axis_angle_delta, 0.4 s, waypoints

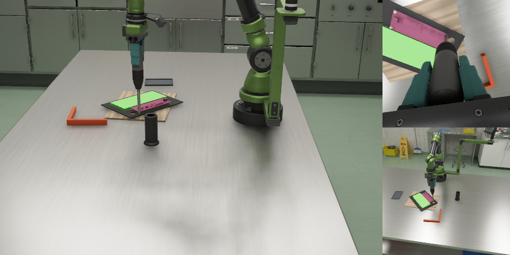R 408 10 201, 0 1 -100, 15 99 1, 37. Camera 156 1829 712, 4 -92 -38, -100 -4 1

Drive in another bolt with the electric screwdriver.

position: 0.0 0.0 -0.2; rotation: -0.87 -0.23 0.44 0.1; gripper: 2.8
